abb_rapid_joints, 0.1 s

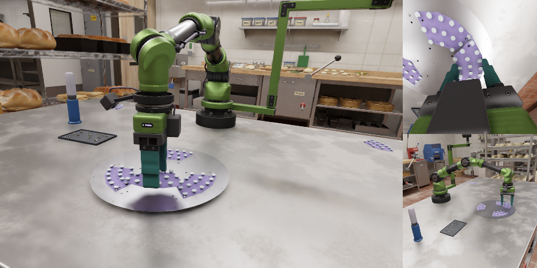R joints -10 62 -6 46 -19 85 -129, 584 86 50, 0 1 -100, 94 35 1, 56. Camera 933 319 263, -88 -36 -30, -39 92 5
MoveAbsJ [-10.4,61.9,-5.7,46.3,-18.9,85.1,-129.1], vmax, fine, tool0;
g_MoveTo 56.0;

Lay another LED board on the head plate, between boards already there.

MoveAbsJ [-9.6,64.5,-5.9,44.1,-18.3,84.2,-127.3], vmax, fine, tool0;
g_MoveTo 54.1;
